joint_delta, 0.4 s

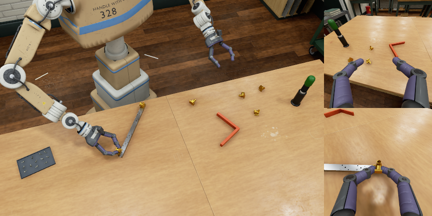R joints 34 61 -82 86 7 0 154, 458 -345 42, 70 40 -59, 50 -87 -1, 8, tips 0 -13 145, 0 11 145. L joints 6 47 -26 117 -7 -41 142, 499 297 188, 87 -16 -47, -18 -98 0, 70, tips 0 44 146, 0 -43 147. Torso joints 551. Base. Camera 1005 -580 1131, -43 40 -81, 67 74 1

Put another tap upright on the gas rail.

R498493500490506507492492t500509497i500487494 L500500500500501500499501t500500500i500500500 B500500500
